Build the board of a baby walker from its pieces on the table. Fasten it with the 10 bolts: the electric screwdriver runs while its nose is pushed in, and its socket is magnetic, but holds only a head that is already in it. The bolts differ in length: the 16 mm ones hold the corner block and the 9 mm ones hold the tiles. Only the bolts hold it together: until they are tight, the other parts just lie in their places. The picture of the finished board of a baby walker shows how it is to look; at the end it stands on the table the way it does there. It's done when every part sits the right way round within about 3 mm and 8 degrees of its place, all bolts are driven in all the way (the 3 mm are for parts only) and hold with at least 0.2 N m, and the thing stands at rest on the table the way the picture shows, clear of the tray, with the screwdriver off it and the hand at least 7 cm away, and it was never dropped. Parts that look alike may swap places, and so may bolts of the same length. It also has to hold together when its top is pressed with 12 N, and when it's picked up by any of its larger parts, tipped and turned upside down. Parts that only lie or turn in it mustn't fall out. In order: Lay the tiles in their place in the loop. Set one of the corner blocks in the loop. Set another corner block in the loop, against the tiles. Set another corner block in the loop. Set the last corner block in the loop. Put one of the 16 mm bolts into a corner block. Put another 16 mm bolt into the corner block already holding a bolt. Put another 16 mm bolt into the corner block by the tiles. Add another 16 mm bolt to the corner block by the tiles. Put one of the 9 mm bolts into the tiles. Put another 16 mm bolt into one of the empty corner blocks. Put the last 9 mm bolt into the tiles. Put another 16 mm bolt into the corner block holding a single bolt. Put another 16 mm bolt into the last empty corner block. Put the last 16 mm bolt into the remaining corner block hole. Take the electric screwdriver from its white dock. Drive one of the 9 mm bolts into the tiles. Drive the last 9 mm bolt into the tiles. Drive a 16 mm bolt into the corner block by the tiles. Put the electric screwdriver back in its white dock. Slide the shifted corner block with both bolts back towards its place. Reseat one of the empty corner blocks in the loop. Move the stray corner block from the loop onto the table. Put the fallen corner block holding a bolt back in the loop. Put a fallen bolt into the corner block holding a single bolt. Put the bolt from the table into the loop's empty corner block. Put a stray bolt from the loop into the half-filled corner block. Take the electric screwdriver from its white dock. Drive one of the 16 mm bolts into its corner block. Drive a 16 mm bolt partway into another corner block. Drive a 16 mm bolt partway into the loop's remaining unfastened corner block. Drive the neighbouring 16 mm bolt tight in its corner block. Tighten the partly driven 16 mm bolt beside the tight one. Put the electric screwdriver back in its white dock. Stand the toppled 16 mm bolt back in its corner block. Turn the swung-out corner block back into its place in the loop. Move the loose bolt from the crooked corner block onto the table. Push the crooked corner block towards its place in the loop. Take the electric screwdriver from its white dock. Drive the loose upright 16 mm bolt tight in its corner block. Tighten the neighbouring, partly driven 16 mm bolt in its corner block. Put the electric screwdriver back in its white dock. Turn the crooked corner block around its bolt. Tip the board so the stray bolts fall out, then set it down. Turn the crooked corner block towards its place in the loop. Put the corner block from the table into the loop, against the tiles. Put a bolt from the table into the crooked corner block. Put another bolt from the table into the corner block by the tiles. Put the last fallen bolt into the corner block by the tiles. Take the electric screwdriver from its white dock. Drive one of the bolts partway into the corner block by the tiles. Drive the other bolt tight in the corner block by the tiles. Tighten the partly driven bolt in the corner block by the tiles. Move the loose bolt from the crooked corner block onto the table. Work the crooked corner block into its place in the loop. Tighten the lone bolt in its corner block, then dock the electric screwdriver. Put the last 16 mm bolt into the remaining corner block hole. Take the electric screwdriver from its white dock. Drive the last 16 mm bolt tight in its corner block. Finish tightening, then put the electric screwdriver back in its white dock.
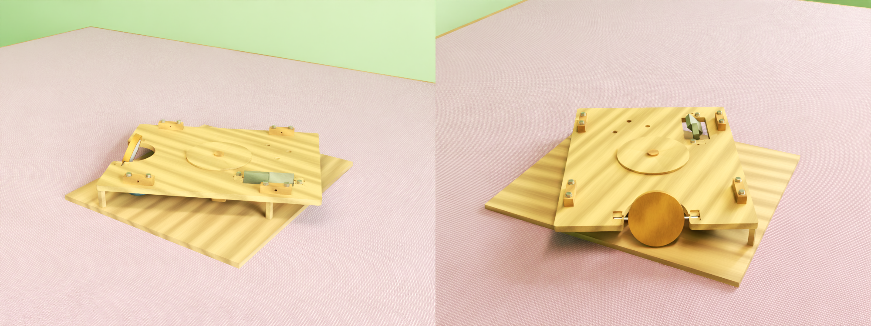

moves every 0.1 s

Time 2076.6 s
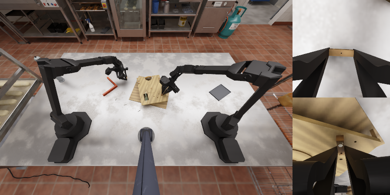C560 R527658341458588476558505419008 L456667388527596506517502401033 E500560

hold
hold
hold
hold
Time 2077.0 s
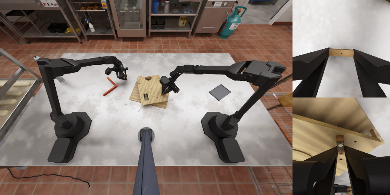C560 R527658341458588476558505419008 L456667388527596506517502401033 E500560

hold
hold
hold
hold
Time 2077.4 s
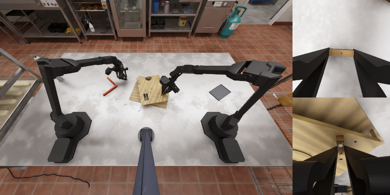C560 R527658341458588476558505419008 L456667388527596506517502401033 E500560

R499498501501499501500 L502490504502500499500
R498496502501497501500 L502479505503500498500
R498495502501494501500 L503468505504500497500
R498495502501492501500 L503457505
